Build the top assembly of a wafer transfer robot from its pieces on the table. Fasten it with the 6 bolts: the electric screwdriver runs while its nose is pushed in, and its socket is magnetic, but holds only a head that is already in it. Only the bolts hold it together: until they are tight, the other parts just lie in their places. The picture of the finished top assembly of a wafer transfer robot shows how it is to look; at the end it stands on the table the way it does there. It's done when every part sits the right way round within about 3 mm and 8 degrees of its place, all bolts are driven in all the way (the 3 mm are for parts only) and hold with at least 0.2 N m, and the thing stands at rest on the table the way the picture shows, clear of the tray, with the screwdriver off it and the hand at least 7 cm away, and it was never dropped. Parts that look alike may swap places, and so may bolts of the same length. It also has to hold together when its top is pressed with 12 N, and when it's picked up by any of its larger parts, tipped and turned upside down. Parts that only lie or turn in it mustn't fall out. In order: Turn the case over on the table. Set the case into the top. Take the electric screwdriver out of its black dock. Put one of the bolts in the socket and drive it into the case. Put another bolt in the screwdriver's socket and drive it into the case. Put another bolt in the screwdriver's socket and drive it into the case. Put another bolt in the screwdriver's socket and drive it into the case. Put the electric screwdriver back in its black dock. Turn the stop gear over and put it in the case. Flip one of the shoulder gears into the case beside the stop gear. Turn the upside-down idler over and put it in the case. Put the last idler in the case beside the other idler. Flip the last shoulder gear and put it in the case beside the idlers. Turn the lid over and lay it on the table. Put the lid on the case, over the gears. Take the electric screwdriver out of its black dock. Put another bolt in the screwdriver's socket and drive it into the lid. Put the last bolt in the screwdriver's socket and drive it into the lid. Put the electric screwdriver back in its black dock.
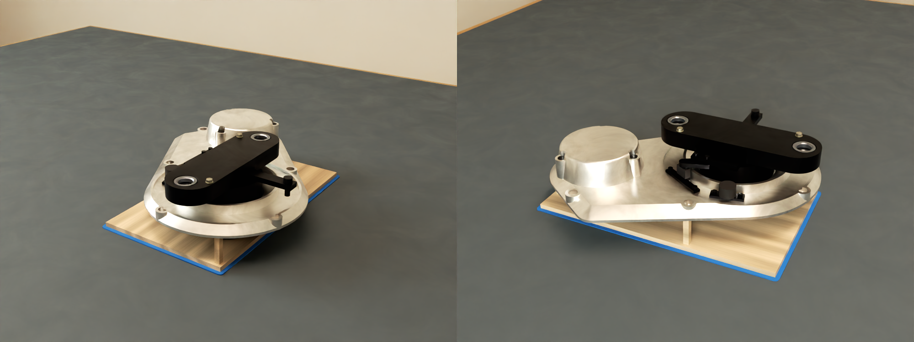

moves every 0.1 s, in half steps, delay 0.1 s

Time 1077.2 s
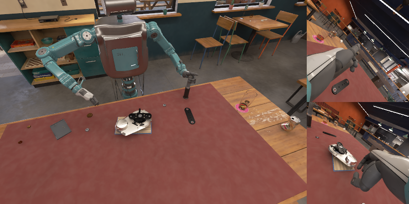C545 R406672416532595502574476437005t518532607i518561608m506544574e321618477 L566659461461494408408498539000t564404579i522439598m505440603e539653582

Lm500490502
hold
hold
hold
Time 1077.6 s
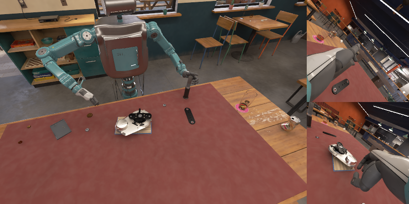C545 R406672416532595502574476437005t518532607i518561608m506544574e321618477 L566659461461495408408498539000t564404579i523420605m505417611e539653582

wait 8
L499500506
L498500522
L503500536
L516502546
